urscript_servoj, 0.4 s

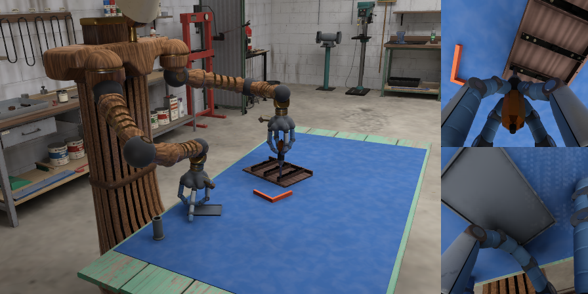R joints 38 77 -120 130 67 -80 -112, 383 -101 9, -13 -8 -99, -86 -48 15, 0, tips 0 -7 162, 128 0 172, 0 8 162, -128 0 170. L joints 63 75 -88 111 77 -95 2, 634 324 175, 2 -3 -100, -71 71 -4, 24, tips 0 21 179, 22 1 178, 1 -23 179, -21 -1 178. Torso joints 312. Base. Camera 1338 -1448 866, -48 81 -33, 87 50 -3
servoj([0.6642, 1.3360, -2.1010, 2.2612, 1.1777, -1.3973, -1.9579]) # right
rq_move(255) # right
set_thumb([0.000, -0.007, 0.162]) # right
set_index([0.128, 0.000, 0.172]) # right
set_middle([0.000, 0.008, 0.162]) # right
set_ring([-0.128, 0.000, 0.170]) # right
servoj([1.0924, 1.3121, -1.5317, 1.9389, 1.3435, -1.6599, 0.0396]) # left
rq_move(223) # left
set_thumb([0.000, 0.021, 0.179]) # left
set_index([0.022, 0.001, 0.178]) # left
set_middle([0.001, -0.023, 0.179]) # left
set_ring([-0.021, -0.001, 0.178]) # left
set_torso([0.312])
set_base([0.000, 0.000, 0.0000])

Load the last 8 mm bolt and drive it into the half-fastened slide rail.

servoj([0.7123, 1.3768, -2.0720, 2.4113, 1.0677, -1.4073, -1.8617]) # right
set_thumb([0.000, -0.004, 0.160]) # right
set_index([0.131, 0.000, 0.169]) # right
set_middle([0.000, 0.003, 0.159]) # right
set_ring([-0.119, 0.000, 0.175]) # right
servoj([1.0931, 1.3084, -1.5372, 1.9380, 1.3376, -1.6563, 0.0376]) # left
rq_move(243) # left
set_thumb([0.002, -0.006, 0.163]) # left
set_index([-0.006, 0.002, 0.161]) # left
set_middle([0.001, 0.016, 0.152]) # left
set_ring([0.008, -0.001, 0.160]) # left
set_base([0.000, 0.000, 0.0002])
